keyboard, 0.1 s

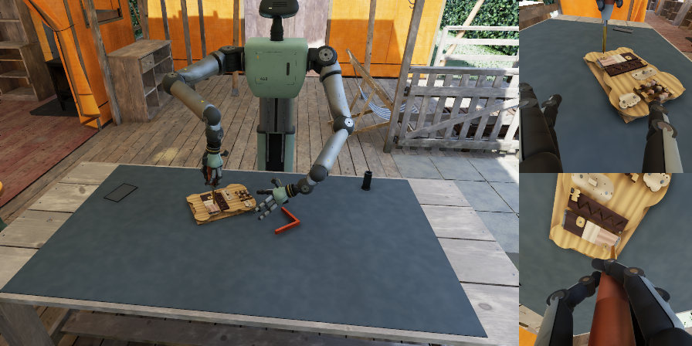R -223 800 1259, -14 99 -5, 81 9 -58, 25, tips 0 -13 143, 23 -10 142, 0 30 148, -23 -3 144. L -9 902 1244, -90 42 9, 10 0 100, 126, tips 0 76 145, 23 -102 130, 0 -74 147, -23 -102 129. Base. Camera 987, 0 52 86, 100 0 0

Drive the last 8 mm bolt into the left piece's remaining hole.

R> d6 f4 s2 x15
